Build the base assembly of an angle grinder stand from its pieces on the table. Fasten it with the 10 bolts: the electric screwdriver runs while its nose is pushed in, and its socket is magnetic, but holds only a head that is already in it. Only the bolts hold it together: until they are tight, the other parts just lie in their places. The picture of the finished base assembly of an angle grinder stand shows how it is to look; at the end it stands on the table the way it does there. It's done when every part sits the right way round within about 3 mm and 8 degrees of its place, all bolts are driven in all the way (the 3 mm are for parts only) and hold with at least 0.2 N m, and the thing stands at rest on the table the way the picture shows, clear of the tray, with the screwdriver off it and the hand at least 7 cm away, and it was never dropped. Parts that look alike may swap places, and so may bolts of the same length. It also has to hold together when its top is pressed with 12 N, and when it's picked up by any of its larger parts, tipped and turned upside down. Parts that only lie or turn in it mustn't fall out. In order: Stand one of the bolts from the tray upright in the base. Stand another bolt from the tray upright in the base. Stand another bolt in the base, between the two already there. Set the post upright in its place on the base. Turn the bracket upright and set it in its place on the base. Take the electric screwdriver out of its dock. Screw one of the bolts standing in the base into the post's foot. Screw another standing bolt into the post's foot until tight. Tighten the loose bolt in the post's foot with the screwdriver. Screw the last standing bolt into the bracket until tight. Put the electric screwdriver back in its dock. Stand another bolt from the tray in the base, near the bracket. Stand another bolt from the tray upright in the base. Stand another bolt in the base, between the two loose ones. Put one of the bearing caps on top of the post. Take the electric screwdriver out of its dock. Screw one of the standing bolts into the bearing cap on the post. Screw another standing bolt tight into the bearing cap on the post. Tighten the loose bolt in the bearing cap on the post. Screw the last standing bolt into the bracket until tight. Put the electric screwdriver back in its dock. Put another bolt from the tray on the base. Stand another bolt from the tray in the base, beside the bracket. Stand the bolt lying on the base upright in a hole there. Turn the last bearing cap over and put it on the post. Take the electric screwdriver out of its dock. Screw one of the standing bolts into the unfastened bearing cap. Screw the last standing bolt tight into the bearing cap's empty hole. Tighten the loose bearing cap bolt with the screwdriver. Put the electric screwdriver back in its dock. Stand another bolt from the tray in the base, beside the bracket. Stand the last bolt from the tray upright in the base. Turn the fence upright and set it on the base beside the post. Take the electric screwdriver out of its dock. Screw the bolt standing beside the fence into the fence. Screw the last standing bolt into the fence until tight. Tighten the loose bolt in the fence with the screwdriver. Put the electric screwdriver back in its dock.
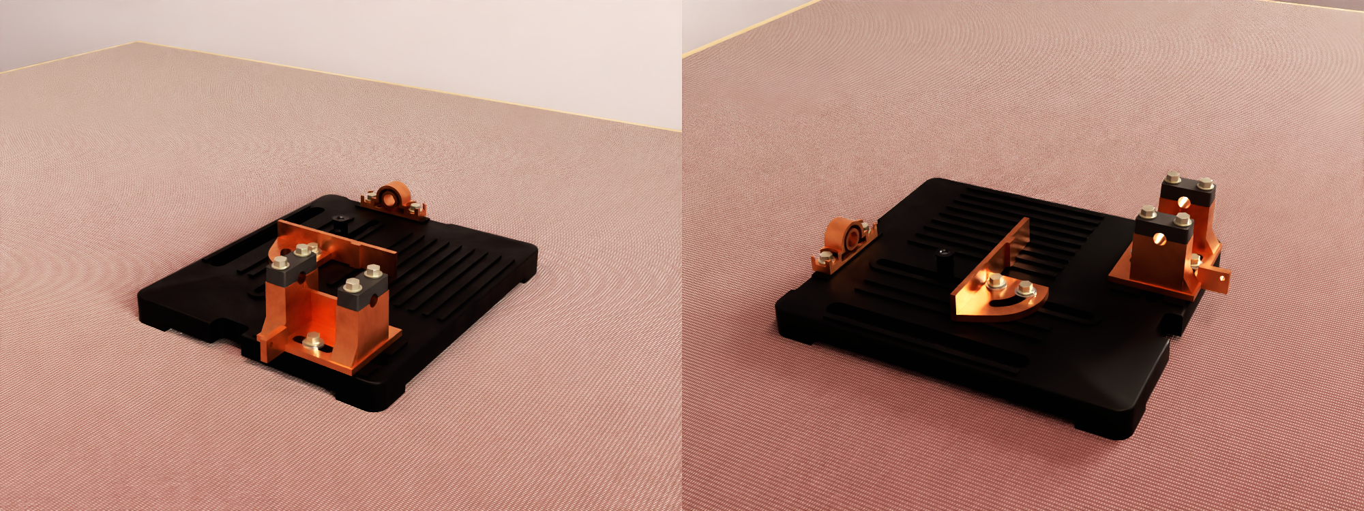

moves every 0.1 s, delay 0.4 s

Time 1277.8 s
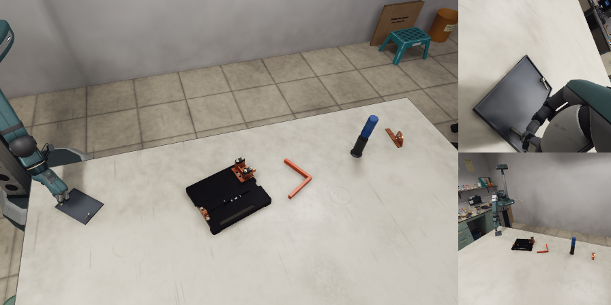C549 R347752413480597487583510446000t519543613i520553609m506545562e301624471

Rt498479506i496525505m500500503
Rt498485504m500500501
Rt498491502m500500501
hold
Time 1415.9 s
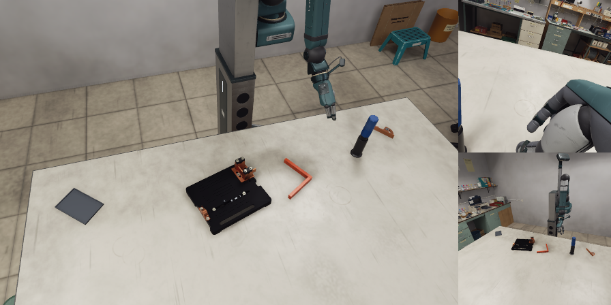C549 R597710478544589491482499402007t515531624i516563625m506544574e565582539

R499538500
R499528501
R499517501
R499507500
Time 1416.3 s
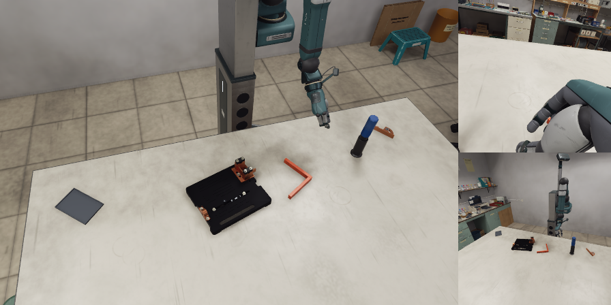C549 R595723478548587488475501403007t515531624i516563625m506544574e568595528

R499502500
hold
hold
hold
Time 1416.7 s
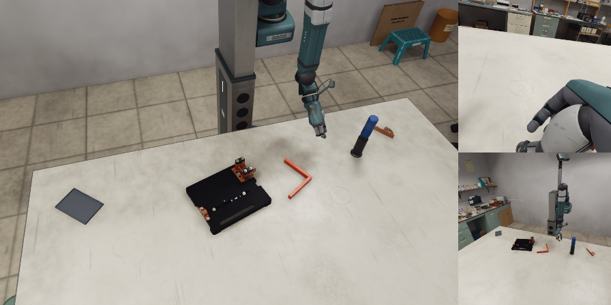C549 R594734478548587488475501403007t515531624i516563625m506544574e570602523

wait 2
R502500501 B500500507
R507500504500498500500 B500500518
R512500508500497500500 B500500526
R511500507500497500500 B500500520
R502500501500500500500 B502500508
R492500495500502500500 B508500500
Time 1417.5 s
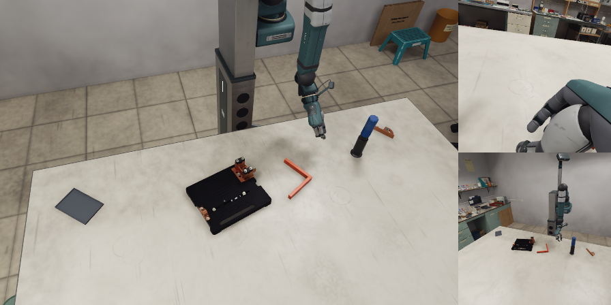C549 R596734479549587489476500403007t515531624i516563625m506544574e572602524

R489500493500503500500 B516500499
R494500495 B525500500
R497500498500501500500 B533500500
B540500500
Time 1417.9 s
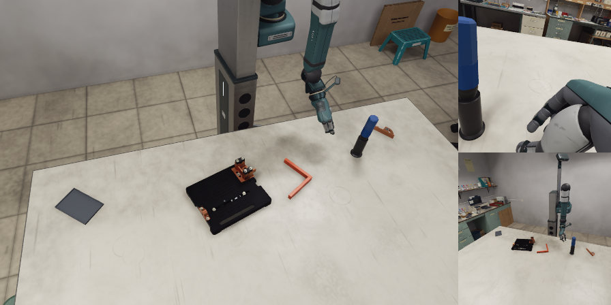C549 R603734484549587492483500401007t515531624i516563625m506544574e576602527

B547500500
B554500500
B560500500
B564500500
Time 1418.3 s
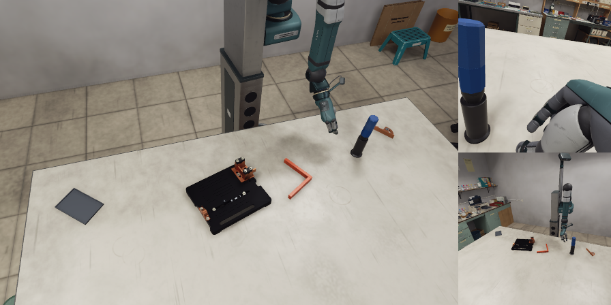C549 R611734486549587491480501402007t515531624i516563625m506544574e586602530

B569500500
B572500501
R501500500 B574500501
B575500501
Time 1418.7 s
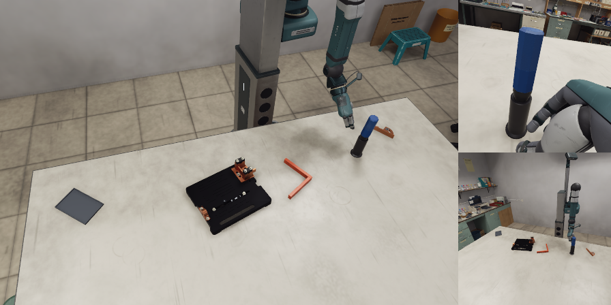C549 R632734494549587491480500402007t515531624i516563625m506544574e608602539

B575500500
B575500500
B573500500
B570500500
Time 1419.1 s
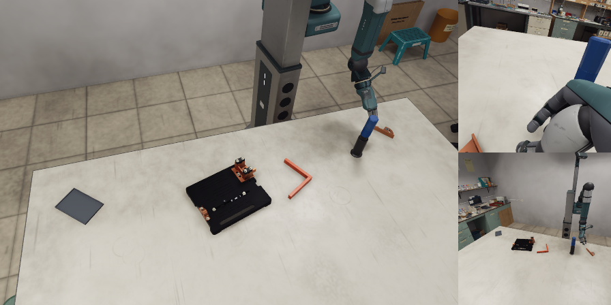C549 R660734504549587491481500402007t515531624i516563625m506544574e637602549

B567500500
B563500500
B557500501
B551500501
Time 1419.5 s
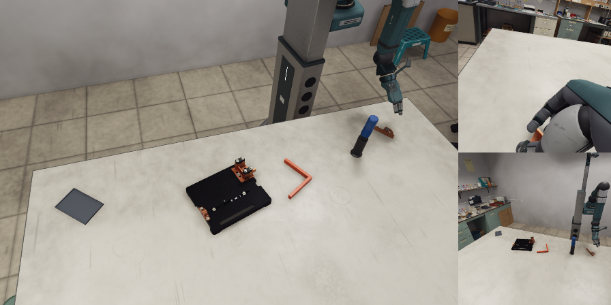C549 R689734515549587491481500402007t515531624i516563625m506544574e665602560

B544500500
B537500500
B529500500
B521500500
